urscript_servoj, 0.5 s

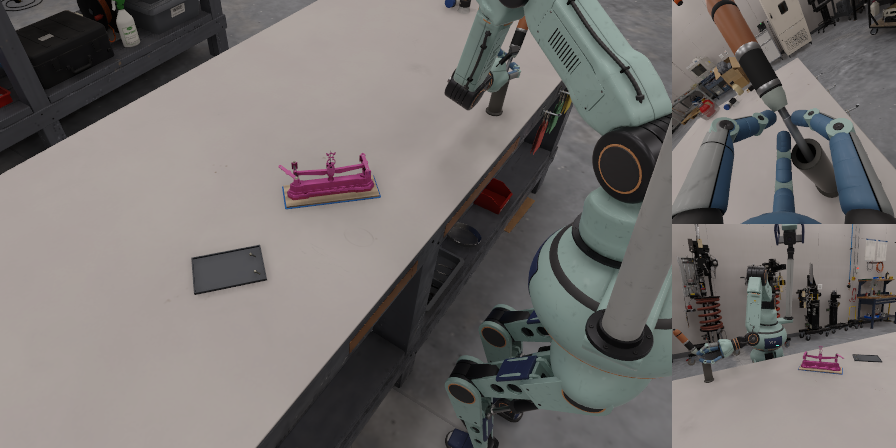R joints 30 51 104 -115 68 -44, 378 -495 140, -1 -99 -17, -50 15 -85, 21, tips 0 -19 147, 16 9 147, -16 9 147. Torso joints 253. Base. Camera -14 779 836, 42 -55 -73, -80 -60 -1
servoj([0.5232, 0.8863, 1.8139, -2.0031, 1.1923, -0.7707])
rq_move(218)
set_thumb([0.000, -0.019, 0.147])
set_index([0.016, 0.009, 0.147])
set_middle([-0.016, 0.009, 0.147])
set_torso([0.253])
set_base([0.000, 0.000, 0.0000])

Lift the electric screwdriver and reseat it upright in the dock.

servoj([0.5296, 0.8428, 1.8298, -1.9745, 1.1049, -0.8159])
rq_move(214)
set_index([0.017, 0.009, 0.147])
set_middle([-0.017, 0.009, 0.147])
